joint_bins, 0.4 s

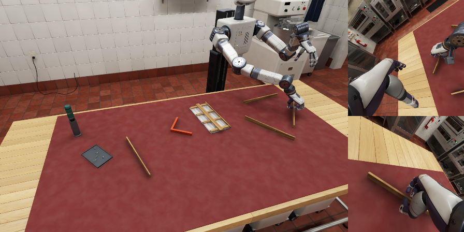R joints 66 11 -61 41 64 -50 -12, 756 -77 20, 0 -1 -100, 82 57 0, 6, tips 18 32 105, 18 62 106, 7 43 71, -9 40 63, -21 39 57. L joints 63 10 -31 97 23 -113 34, 618 95 275, 0 0 -100, -100 0 0, 96, tips 15 12 123, 21 -106 124, 4 -106 125, -13 -107 122, -28 -104 102. Torso joints 630. Base. Camera 1350 -1371 833, -69 41 -59, 51 86 0

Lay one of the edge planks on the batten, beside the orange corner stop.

124 135 127 140 125 127 133 0 128 130 128 128 127 129 128 128 128 127 128 128 128 128 129 128 128 128 128 128 128 128 255 128 128 128 128 128 128 128 128 128 128 128 128 128 128 128 128 128 128 128
